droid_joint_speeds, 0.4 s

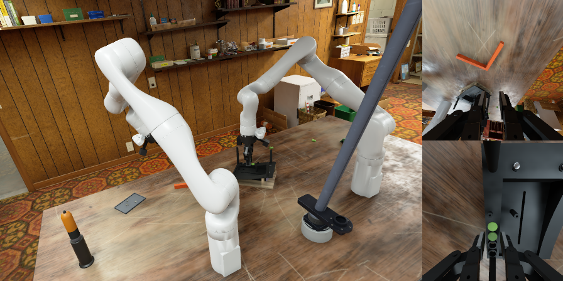R joints 7 55 -56 96 53 59 143, 448 -30 64, 1 0 -100, -69 72 -1, 27. L joints -33 37 -25 90 -16 67 104, 512 320 191, -7 -51 -86, 99 4 -11, 23. Camera -446 567 708, 82 -37 -44, -45 -89 -9

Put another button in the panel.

[0.00, 0.00, 0.00, 0.00, 0.00, 0.00, 0.00, 0.65, 0.00, 0.00, 0.00, 0.00, 0.00, 0.00, 0.00, 0.73]
